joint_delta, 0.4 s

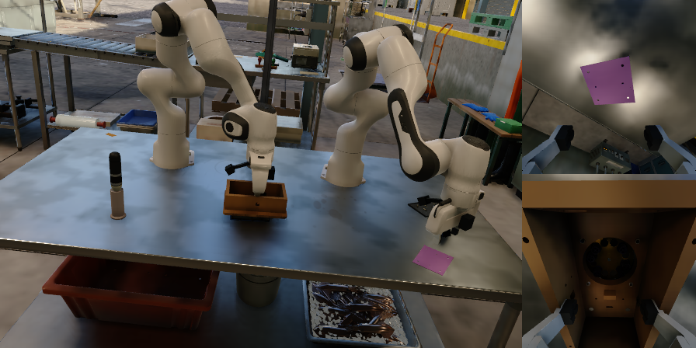R joints 14 23 30 133 -23 30 -33, 416 15 850, -1 -1 -100, -99 -10 1, 71. L joints 15 33 -36 116 30 40 -1, 616 571 867, 0 0 -100, -64 77 0, 80. Camera 1668 50 1460, -91 -2 -40, -6 99 9

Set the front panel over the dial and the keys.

R453530544439582598419502
